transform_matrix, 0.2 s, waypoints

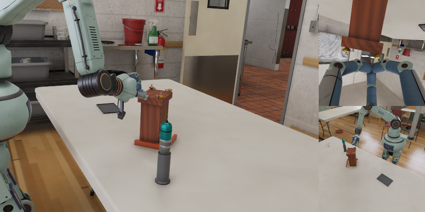R 443 -271 221, 83 49 -26, -41 86 31, 0, tips 0 -8 132, 7 4 132, -7 3 132. Base. Camera -50 -1214 494, 50 81 -29, 86 -51 6
matrix: -0.381 -0.408 0.829 0.443 0.153 0.857 0.492 -0.271 -0.912 0.315 -0.264 0.221; gripper: 0.000; thumb: 0.000 -0.008 0.132; index: 0.007 0.004 0.132; middle: -0.007 0.003 0.132
base: 0.000 0.000 0.000

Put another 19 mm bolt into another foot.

matrix: -0.313 -0.369 0.875 0.452 0.294 0.838 0.459 -0.262 -0.903 0.401 -0.154 0.232; thumb: 0.000 -0.004 0.130; index: 0.002 0.000 0.128; middle: -0.002 0.000 0.128
